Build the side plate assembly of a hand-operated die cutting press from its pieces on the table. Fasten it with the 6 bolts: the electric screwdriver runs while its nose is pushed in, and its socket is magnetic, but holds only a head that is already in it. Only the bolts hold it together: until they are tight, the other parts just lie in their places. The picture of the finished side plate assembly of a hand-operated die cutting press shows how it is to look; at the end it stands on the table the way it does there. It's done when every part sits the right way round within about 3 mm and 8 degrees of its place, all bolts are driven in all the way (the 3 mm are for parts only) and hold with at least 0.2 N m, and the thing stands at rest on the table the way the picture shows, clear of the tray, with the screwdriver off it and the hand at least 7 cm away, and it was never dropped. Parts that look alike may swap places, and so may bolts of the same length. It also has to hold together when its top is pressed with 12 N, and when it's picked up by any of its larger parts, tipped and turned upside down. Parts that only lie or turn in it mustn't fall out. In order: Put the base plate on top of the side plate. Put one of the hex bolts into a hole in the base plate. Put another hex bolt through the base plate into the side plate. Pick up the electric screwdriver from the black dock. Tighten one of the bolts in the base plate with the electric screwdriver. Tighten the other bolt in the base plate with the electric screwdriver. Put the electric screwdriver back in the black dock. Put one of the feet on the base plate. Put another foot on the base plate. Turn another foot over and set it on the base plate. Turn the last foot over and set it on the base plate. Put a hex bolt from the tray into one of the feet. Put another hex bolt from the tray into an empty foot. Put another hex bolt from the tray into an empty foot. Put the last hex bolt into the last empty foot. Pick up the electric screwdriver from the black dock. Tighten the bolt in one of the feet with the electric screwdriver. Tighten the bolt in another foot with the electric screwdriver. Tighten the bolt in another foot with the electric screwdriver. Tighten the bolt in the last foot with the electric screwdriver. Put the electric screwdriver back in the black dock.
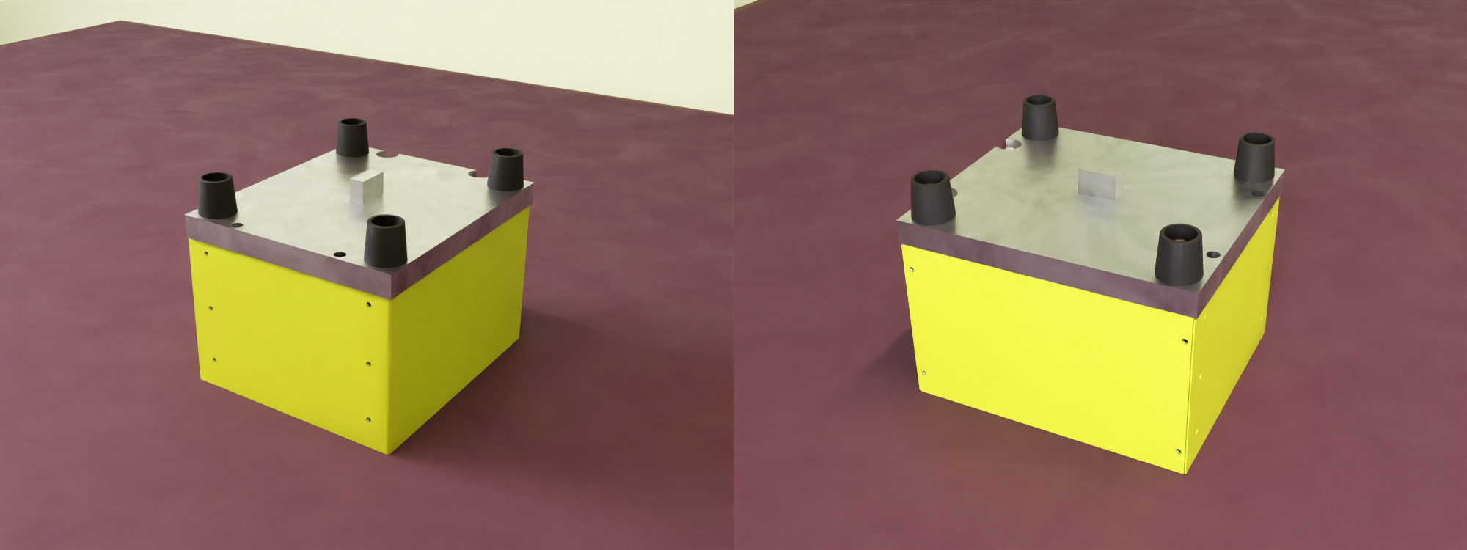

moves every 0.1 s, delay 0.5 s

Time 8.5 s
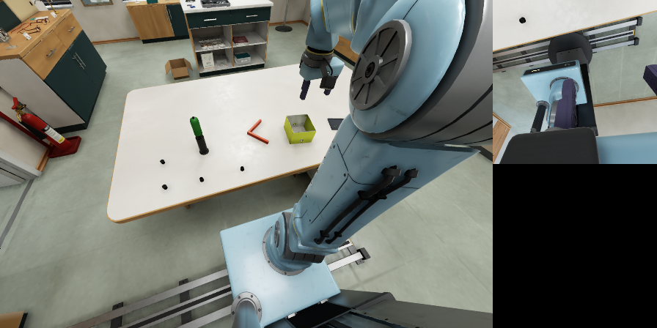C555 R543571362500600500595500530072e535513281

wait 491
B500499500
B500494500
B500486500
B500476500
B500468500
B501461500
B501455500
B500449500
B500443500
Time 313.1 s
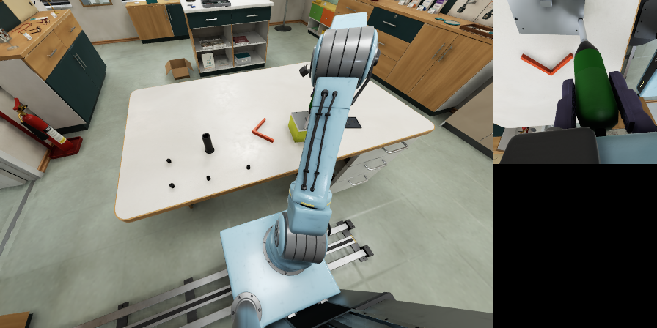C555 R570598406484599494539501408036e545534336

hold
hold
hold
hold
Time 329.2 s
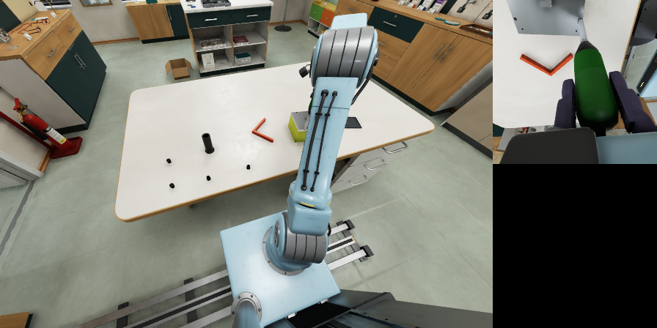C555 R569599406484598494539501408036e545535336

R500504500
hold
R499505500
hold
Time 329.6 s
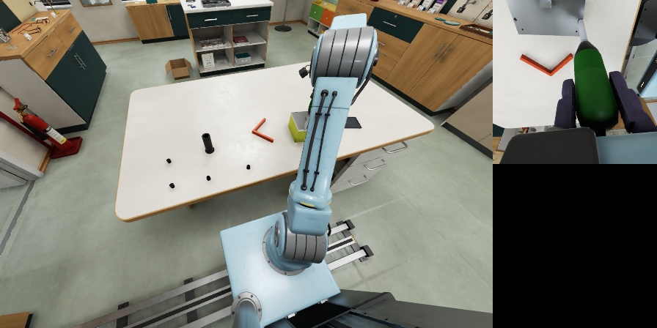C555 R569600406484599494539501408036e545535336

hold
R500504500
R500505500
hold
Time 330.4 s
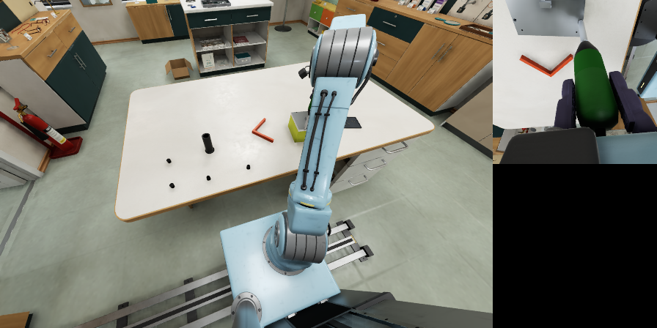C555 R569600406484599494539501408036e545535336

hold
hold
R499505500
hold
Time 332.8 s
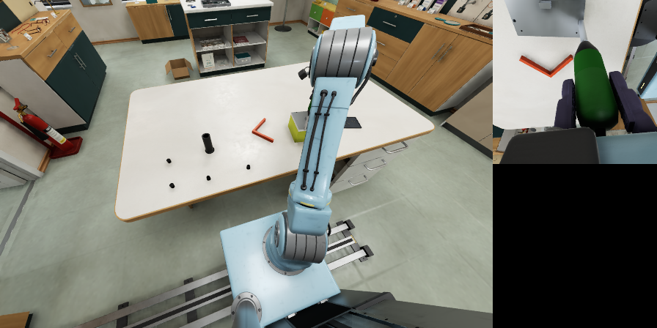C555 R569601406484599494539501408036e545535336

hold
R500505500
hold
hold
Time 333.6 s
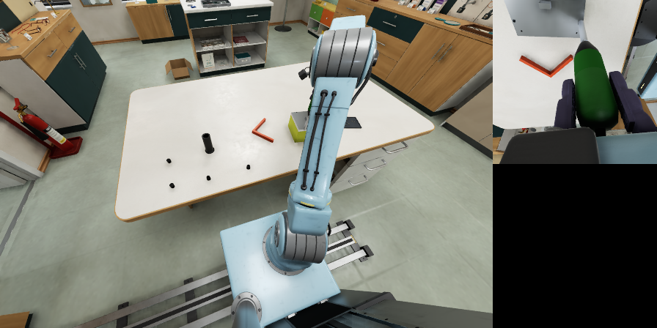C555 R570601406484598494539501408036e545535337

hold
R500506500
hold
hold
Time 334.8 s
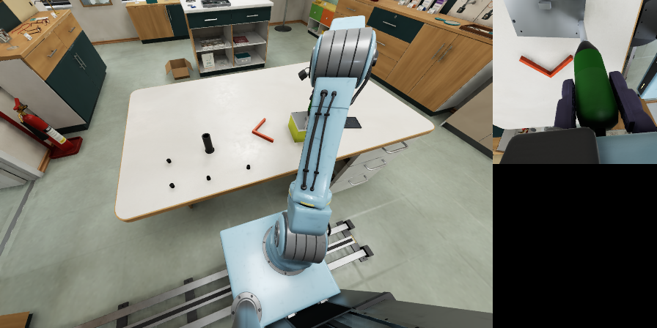C555 R570601406484598494539501408036e545535337

R500506500
hold
hold
hold
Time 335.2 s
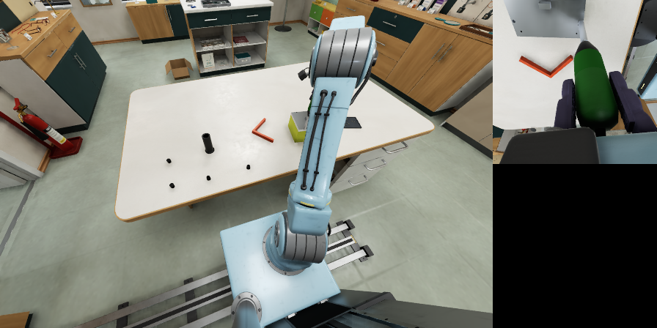C555 R569602406484599494539501408036e545535337

hold
hold
hold
hold
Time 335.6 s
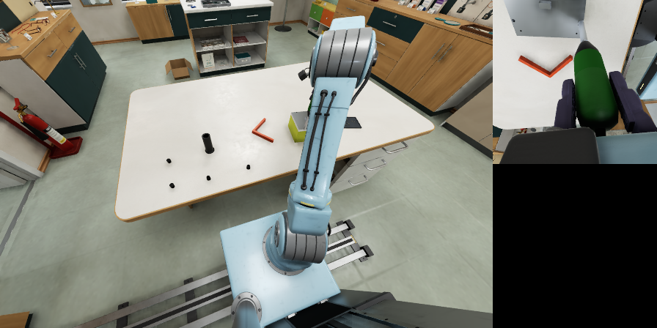C554 R569602406484599494539501408036e545535337

hold
hold
hold
hold
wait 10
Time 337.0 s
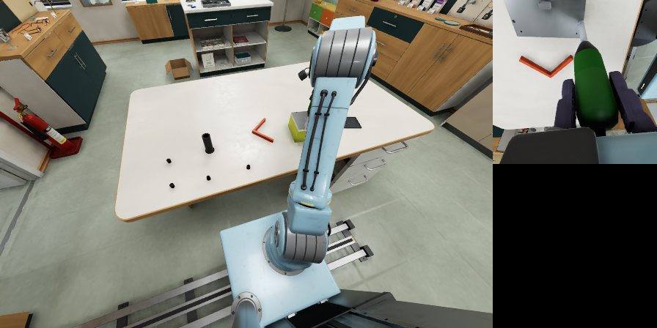C554 R569602406484598494539501408036e545535337

hold
hold
hold
hold
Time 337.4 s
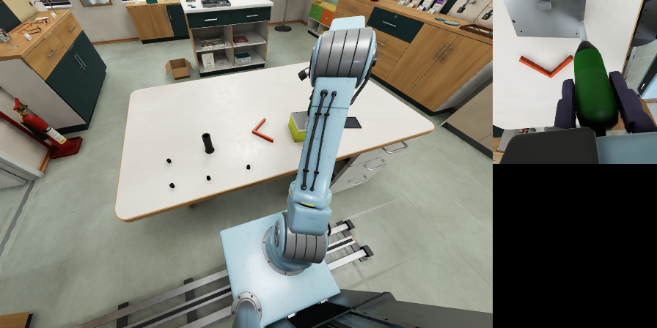C554 R569602406484598494539501408036e545535337

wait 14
R500505500
R500501500
R500496500
R500491500
R501487500
R501483500
R501487500
R501491500
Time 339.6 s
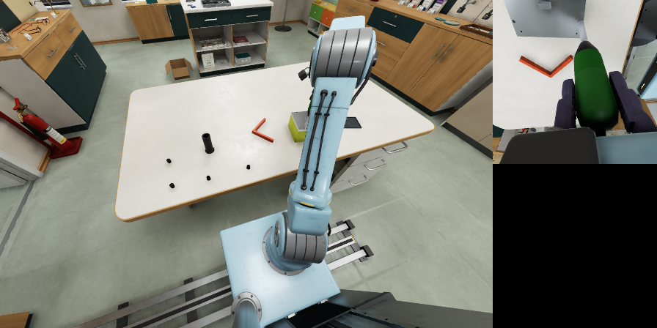C555 R569601406484598494539501408036e545535337

R501494499
R501497500
R501498500
hold
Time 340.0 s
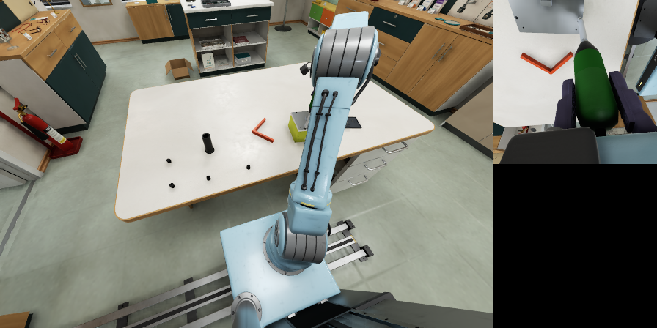C555 R570596406483598494539501408036e545534336

hold
hold
hold
hold
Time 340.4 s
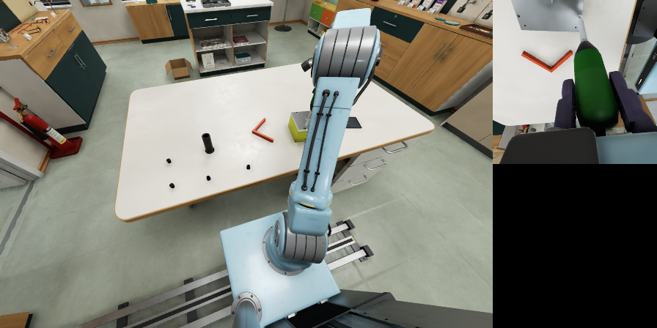C555 R570594406483598494539501408036e545534335

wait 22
R502498500
R507496501
R515496502
R524499502
R528503502
R526504503
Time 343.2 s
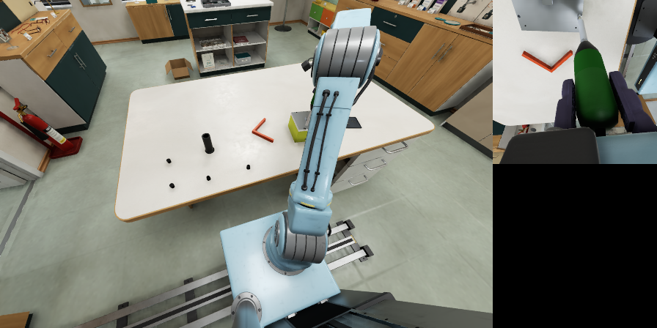C555 R570594406483598494539501408036e545534335

R520505503
R512507502
R505506501
R501503500
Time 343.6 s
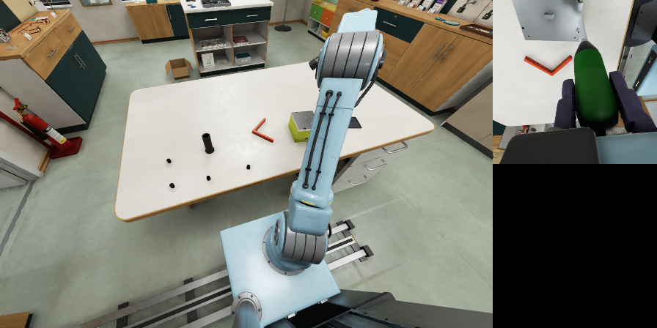C555 R578593407483598494539500408036e549536337

hold
hold
hold
hold
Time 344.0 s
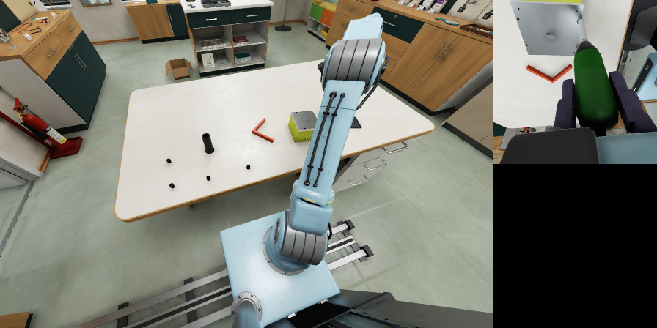C555 R586596408483598494539501408036e554540340

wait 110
R498499500
R496500500
R495501500
R496501499
R497500499
R499500499
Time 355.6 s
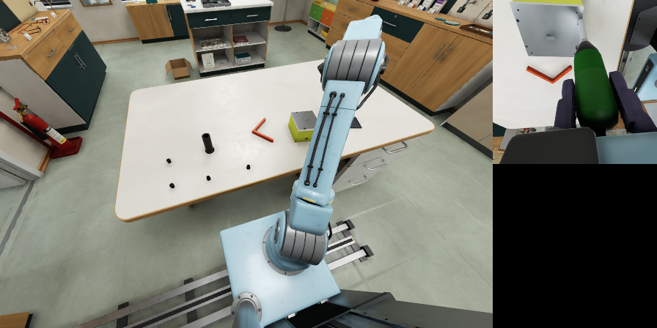C555 R586597408483598494539501408036e554540341

hold
R501501499
hold
R500499500
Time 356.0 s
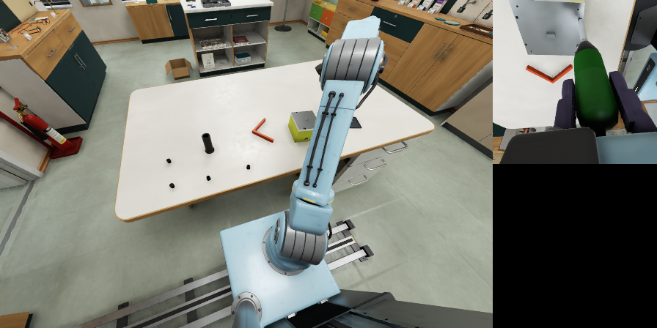C555 R584597408483598494539501408036e553539340

hold
hold
hold
hold
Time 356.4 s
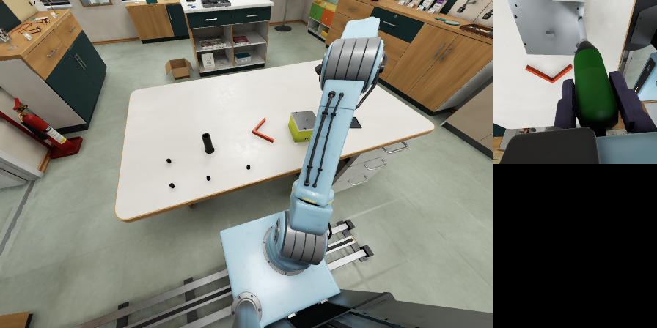C555 R584598408483598494539501408036e553539340

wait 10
R500500500
R501502500
hold
hold
hold
R500499500
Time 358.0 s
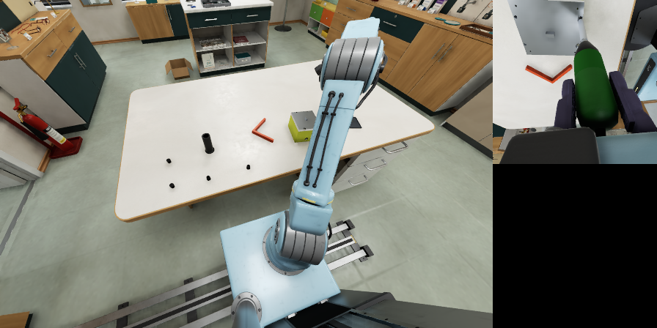C555 R584598408483598494539501408036e553539340

hold
hold
R501499500
hold
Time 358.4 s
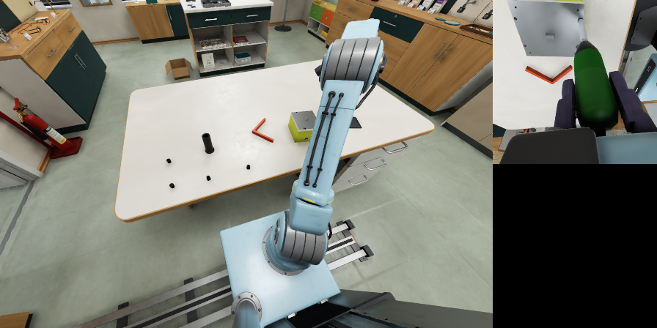C555 R584599408484598494539501408036e553540340

hold
hold
hold
hold
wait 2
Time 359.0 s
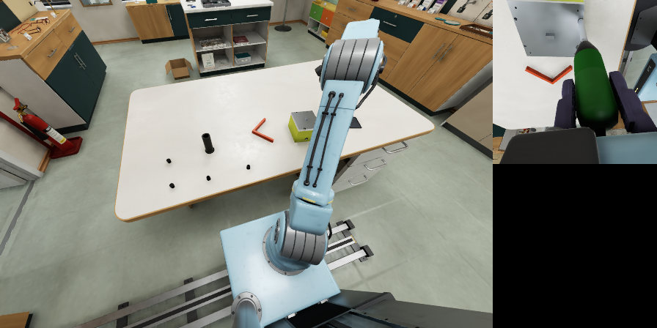C555 R584599408483598494539501408036e553540341

hold
hold
hold
hold
hold
hold
hold
hold
hold
hold
hold
hold
R500500500
hold
R500500500
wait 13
R500501500
R500503500
R500504500
hold
R500504500
hold
R501504500
hold
R500504500
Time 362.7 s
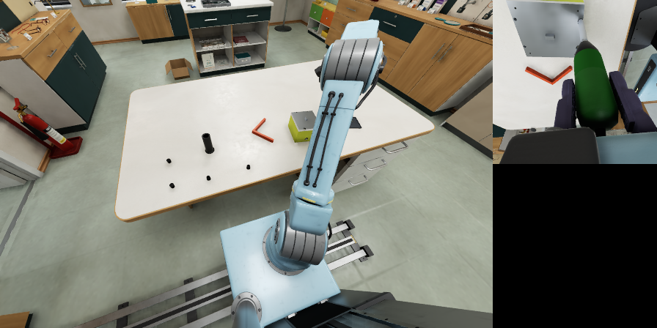C555 R584599408483598494539501408036e553540341

R500504500
R500504500
R501505500
hold
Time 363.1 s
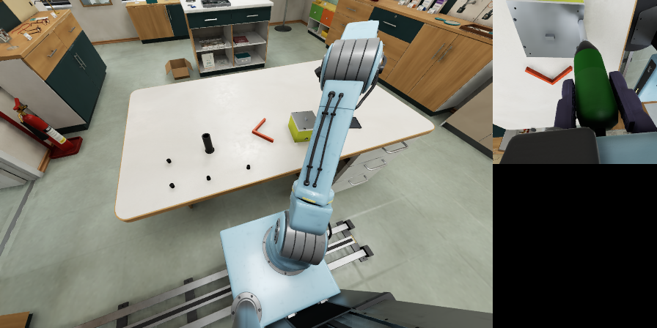C555 R584600408483598494539501408036e553540341

hold
hold
R500505500
hold
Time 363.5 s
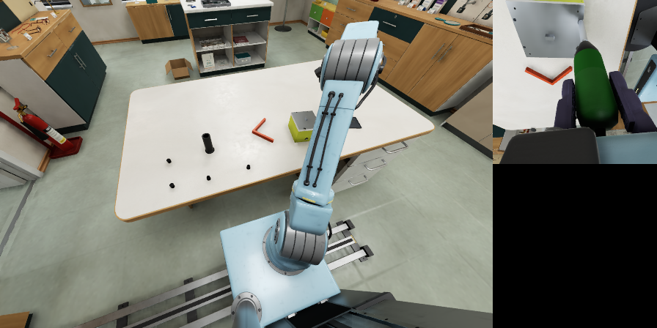C555 R584600408483598494539501408036e553540341

hold
hold
hold
hold
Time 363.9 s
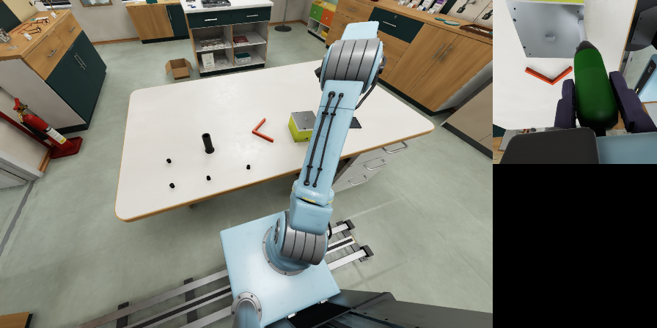C555 R584600408483598494539501408036e553540341

hold
hold
R501505500
hold
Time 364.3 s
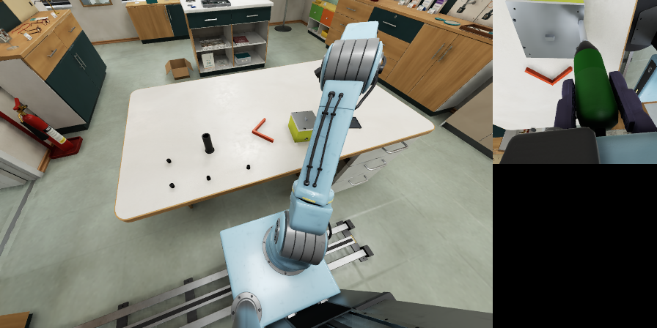C554 R584600408483598494539501408036e553540341

hold
hold
hold
R500505500
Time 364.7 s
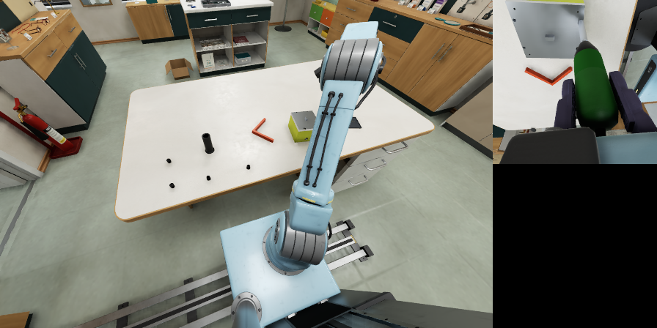C555 R584600408483598494539501408036e553540341

hold
hold
hold
hold
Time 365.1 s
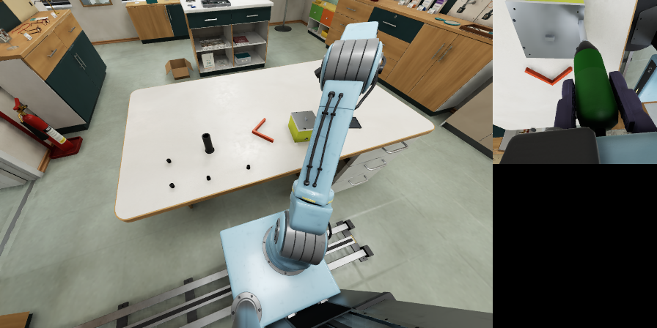C554 R584601408483598494539501408036e553540341

hold
hold
R501505500
hold
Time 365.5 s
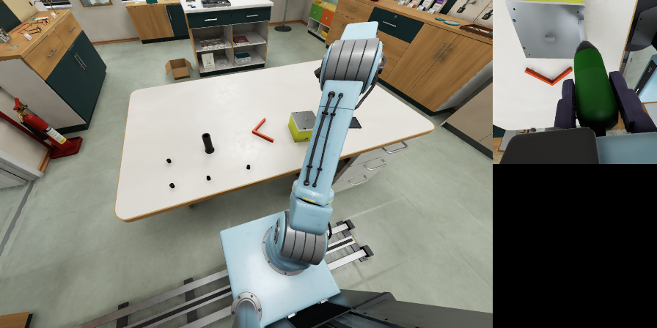C554 R584601408483598494539501408036e553540341

hold
R500505500
hold
hold
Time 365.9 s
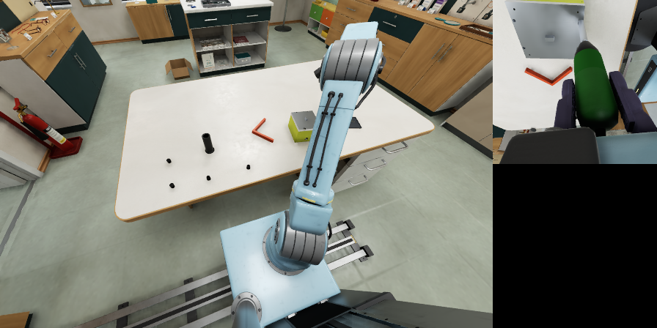C554 R584601408483598494539500408036e553540341

hold
hold
R500505500
hold
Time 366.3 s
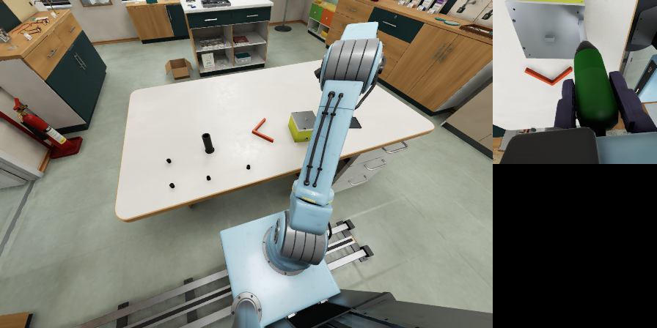C554 R584601408483598494539501408036e553540341

hold
R501505500
hold
hold
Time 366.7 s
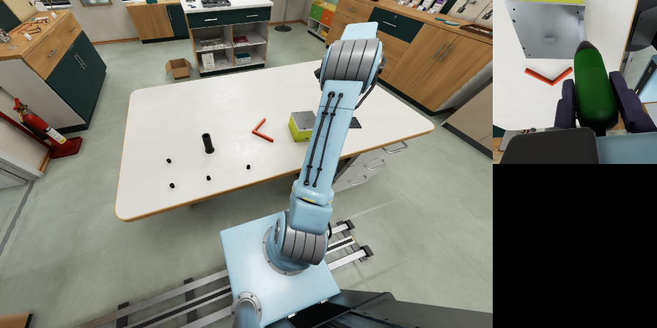C555 R584601408483598494539501408036e553540341

R500505500
hold
hold
hold
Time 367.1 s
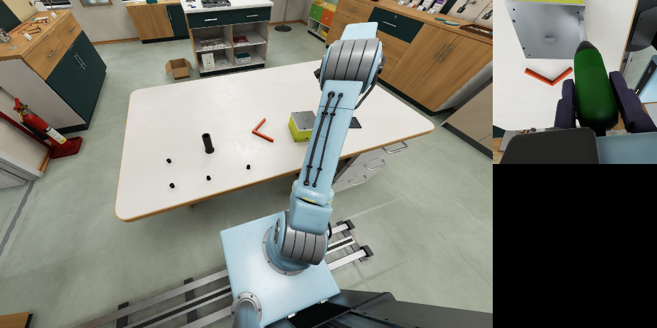C554 R584601408483598494539501408036e553540341

hold
R501505500
hold
R500505500
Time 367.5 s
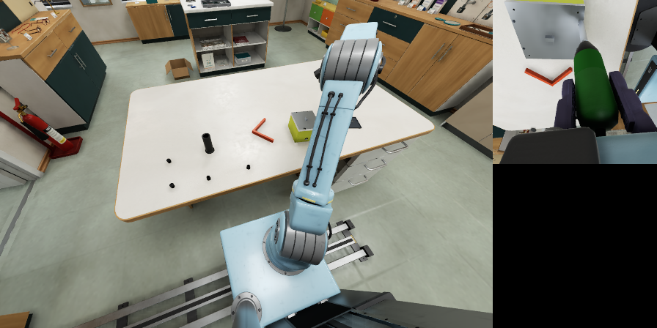C554 R584601408483598494539501408036e553540341

R500505500
hold
hold
hold
